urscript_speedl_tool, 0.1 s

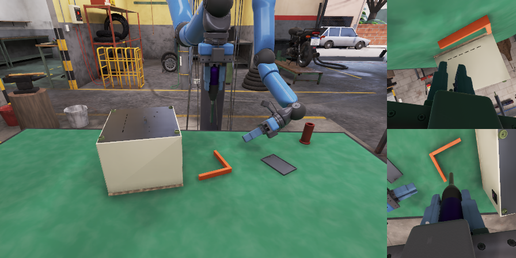R 64 166 615, 0 100 0, -99 0 -11, 31. L 221 405 702, -86 48 -16, -13 -51 -85, 16. Base. Camera 492, 0 46 89, 100 -1 0

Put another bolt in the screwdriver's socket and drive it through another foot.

speedl(in_tool([0.083, 0.143, -0.054, 0.01, 0.00, 0.23]), a=5) # right
rq_move(197) # right
speedl(in_tool([0.061, -0.021, -0.054, 0.85, 0.50, 0.80]), a=5) # left
rq_move(213) # left
set_base([0.000, 0.000, 0.00])
